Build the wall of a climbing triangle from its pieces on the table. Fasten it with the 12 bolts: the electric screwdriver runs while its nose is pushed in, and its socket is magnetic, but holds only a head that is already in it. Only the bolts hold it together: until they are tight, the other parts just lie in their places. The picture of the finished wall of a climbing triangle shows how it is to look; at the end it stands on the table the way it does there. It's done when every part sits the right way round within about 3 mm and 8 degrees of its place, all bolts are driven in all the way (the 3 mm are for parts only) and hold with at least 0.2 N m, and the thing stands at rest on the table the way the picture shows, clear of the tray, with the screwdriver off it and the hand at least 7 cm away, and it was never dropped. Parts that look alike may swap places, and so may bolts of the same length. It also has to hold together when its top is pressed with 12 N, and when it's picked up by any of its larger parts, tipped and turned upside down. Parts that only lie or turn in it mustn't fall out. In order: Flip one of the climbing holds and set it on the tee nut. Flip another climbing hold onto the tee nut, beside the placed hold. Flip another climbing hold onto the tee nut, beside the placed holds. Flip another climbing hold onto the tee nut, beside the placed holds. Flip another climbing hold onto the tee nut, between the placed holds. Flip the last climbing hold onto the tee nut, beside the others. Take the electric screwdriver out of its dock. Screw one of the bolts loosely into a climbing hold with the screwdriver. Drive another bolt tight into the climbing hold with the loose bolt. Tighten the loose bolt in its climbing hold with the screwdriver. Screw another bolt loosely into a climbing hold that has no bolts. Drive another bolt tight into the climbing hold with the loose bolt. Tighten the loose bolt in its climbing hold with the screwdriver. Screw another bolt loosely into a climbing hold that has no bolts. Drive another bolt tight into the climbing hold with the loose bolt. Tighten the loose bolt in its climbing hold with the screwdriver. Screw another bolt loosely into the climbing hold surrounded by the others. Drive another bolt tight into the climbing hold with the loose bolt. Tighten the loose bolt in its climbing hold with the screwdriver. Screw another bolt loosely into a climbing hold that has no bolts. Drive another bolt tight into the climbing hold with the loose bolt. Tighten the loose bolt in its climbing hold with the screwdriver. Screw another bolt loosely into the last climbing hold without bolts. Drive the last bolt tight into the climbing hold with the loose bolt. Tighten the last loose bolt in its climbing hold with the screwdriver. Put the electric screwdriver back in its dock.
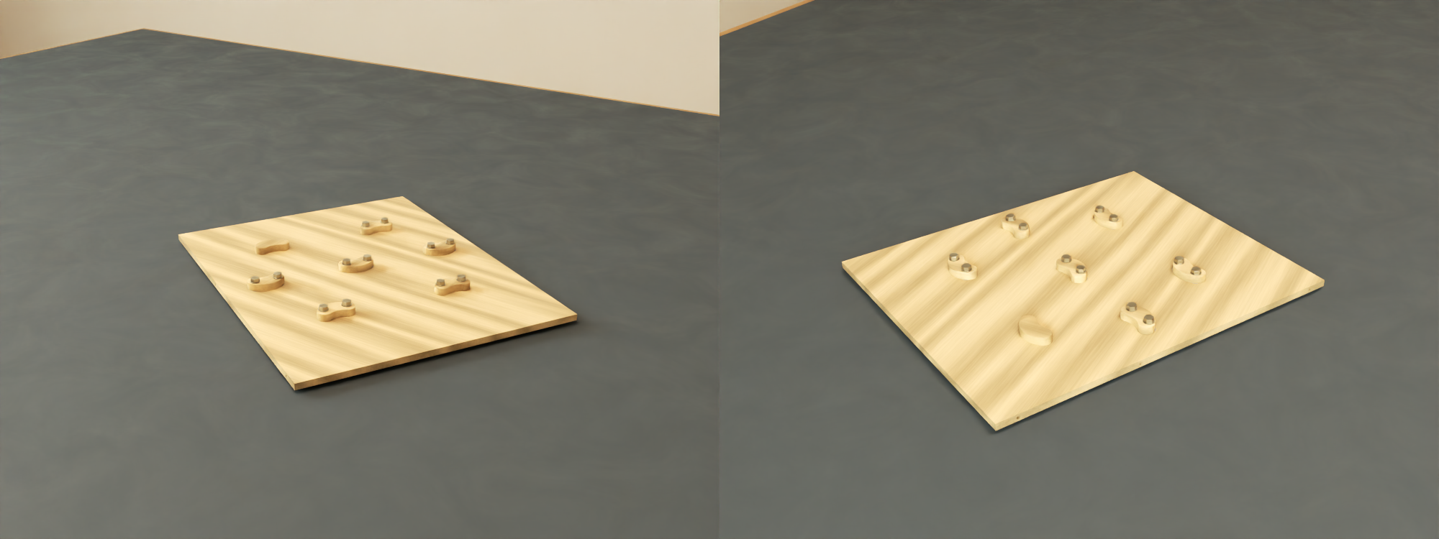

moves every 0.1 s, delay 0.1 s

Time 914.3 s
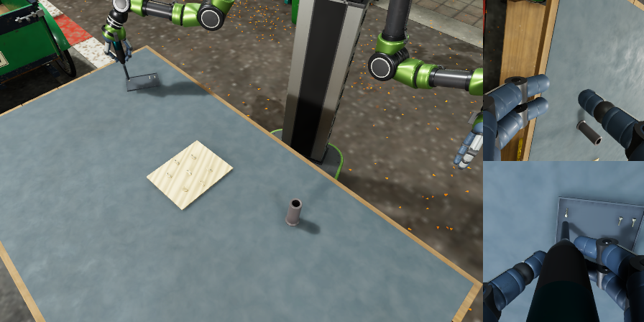C551 R370710563499600501589501545021t500479645i512517646m488518646e472658557 L651681394469584455449445434026t500522646i512479647m488479647e623668493

R499509507500502501500
R500508506500495501500
R501505505500484501500
R503502506500470500500
R504500507500458500500
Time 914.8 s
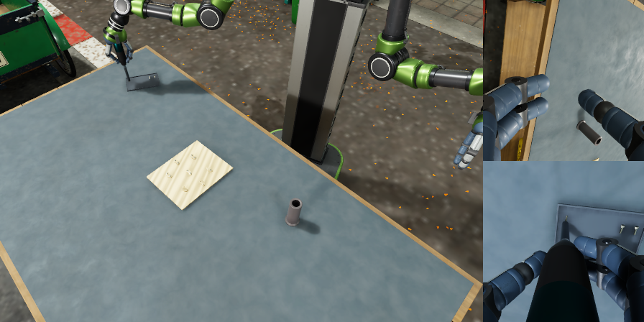C551 R369714565498600501588501548021t500479645i512517646m488518646e471657558 L651681394469584455449445434026t500522646i512479647m488479647e623668493

R504500507500450500500
R502500508499445500500
R501500508499443500500
R500500508499443500500
R500500508499445500500
